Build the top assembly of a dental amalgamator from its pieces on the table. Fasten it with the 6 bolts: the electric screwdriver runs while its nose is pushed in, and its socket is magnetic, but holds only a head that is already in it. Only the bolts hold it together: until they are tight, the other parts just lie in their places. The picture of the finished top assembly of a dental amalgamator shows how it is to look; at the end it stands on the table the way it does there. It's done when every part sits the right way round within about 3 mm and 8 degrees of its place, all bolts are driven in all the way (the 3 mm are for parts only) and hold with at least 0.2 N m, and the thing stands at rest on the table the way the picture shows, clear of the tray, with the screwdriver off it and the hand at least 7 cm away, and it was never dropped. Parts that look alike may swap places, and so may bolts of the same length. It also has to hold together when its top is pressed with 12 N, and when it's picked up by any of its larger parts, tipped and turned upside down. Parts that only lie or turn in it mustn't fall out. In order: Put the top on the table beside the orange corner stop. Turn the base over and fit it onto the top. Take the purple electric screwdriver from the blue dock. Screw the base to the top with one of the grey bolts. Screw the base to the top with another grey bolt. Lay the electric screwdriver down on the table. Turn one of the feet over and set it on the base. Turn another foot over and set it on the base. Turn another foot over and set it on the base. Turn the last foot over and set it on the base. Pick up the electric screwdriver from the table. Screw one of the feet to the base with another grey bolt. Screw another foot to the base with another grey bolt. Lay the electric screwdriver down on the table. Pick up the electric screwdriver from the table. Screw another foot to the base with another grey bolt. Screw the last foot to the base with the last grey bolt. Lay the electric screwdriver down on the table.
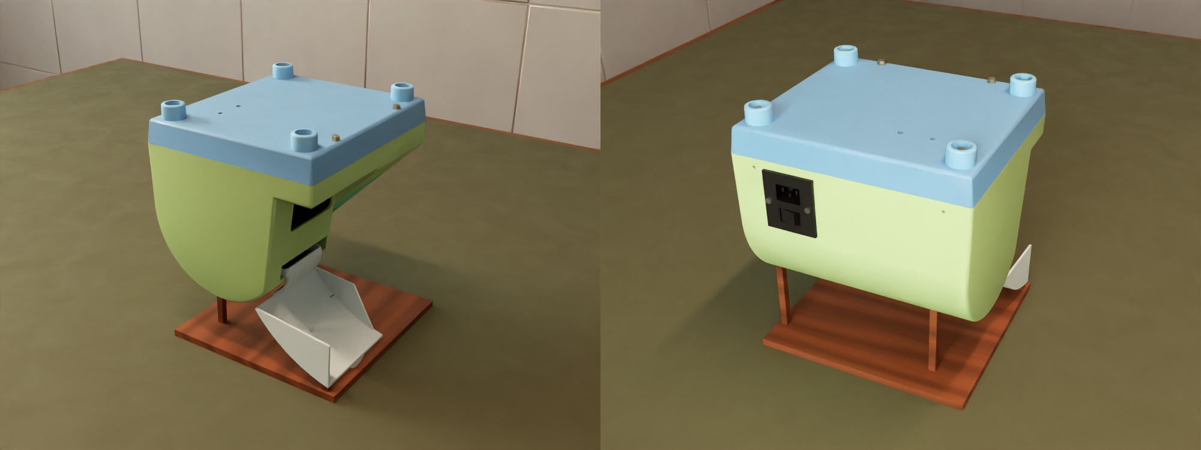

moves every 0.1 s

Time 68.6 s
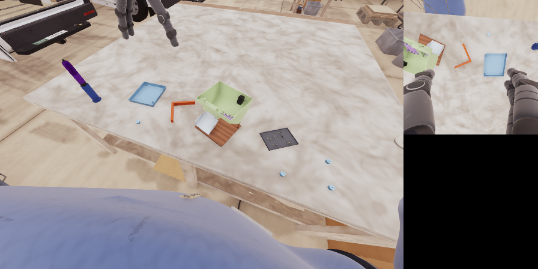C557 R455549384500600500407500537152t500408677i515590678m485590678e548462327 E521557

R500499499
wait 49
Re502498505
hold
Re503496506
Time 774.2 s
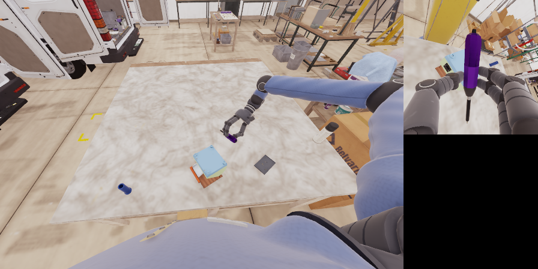C551 R537657376438554443425439524024t500476676i515522677m485522678e652567340 E496551

R462475468477516501500
R464477465476515501500
R466481461474513501500
R469483459472511501500
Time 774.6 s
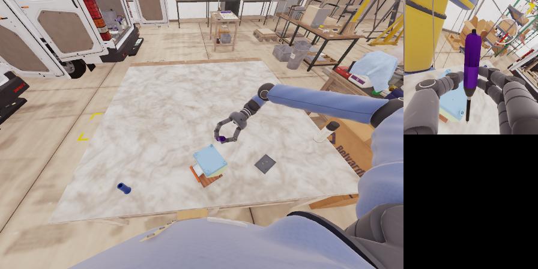C551 R522646362426534442433454558024t500476676i515522677m485522678e658579330 E496551

R472485457472509500500m500475489e512536473
R475489455473507500500
R480494456474506500500
R485500460476504500500m500475490
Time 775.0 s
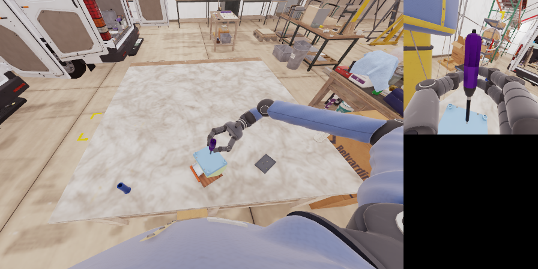C551 R511641344420513441440482578024t500476676i515522677m485522678e662593320 E496551

R490507468481502500500
R493512476487501500500
R496514487493501500500
R498513493496501500500
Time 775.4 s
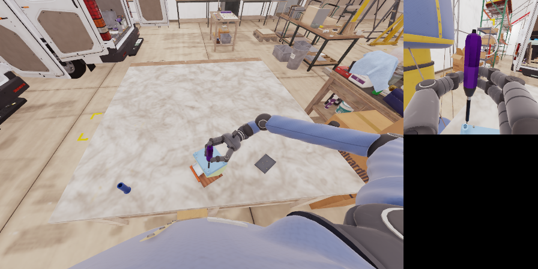C551 R508645335419501441441498581024t500476676i515522677m485522678e662602314 E496551

R499508497
R499504498500500500500
R499501499
hold
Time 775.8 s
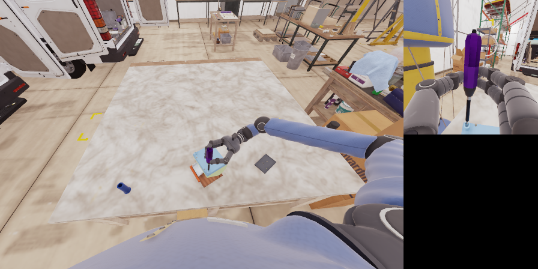C551 R508648334419500441441499581024t500476676i515522677m485522678e662604314 E496551

hold
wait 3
Ri500478492
hold
hold
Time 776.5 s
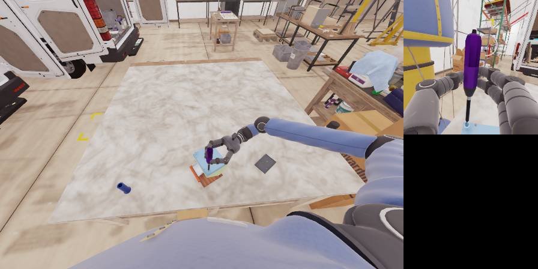C551 R508648334419500441441499581024t500476676i515523677m485522678e662604314 E496551

hold
hold
hold
hold
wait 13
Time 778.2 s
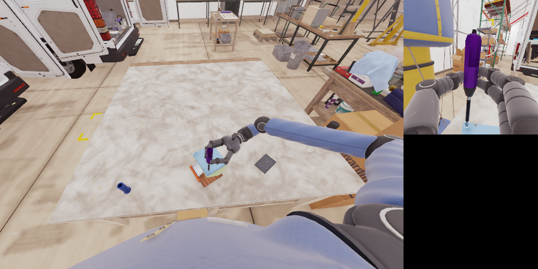C551 R508648334419500441441499581024t500476676i515523677m485522678e662604314 E496551

hold
hold
hold
hold
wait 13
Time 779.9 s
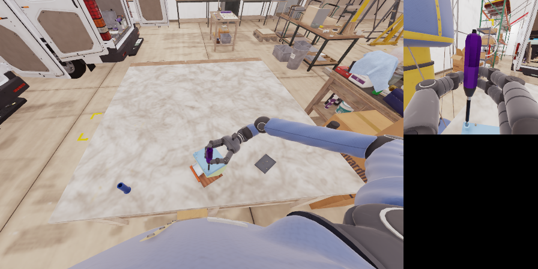C551 R508648334419500441441499581024t500476676i515523677m485522678e662604314 E496551

hold
hold
hold
hold
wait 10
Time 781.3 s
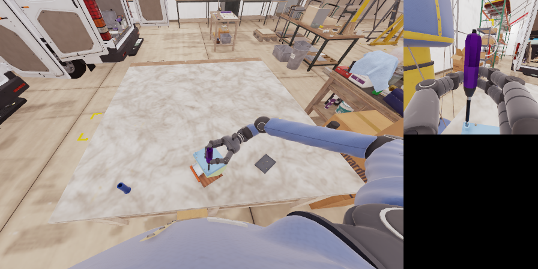C551 R508648334419500441441499581024t500476676i515523677m485522678e662604314 E496551

hold
hold
R498500498
R498501497
R498502497
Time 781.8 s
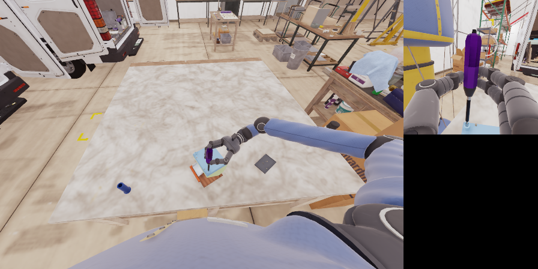C551 R508649334419500441441499581024t500476676i515523677m485522678e662604314 E496551

R498503498
R498504498
R499504498
R499502499
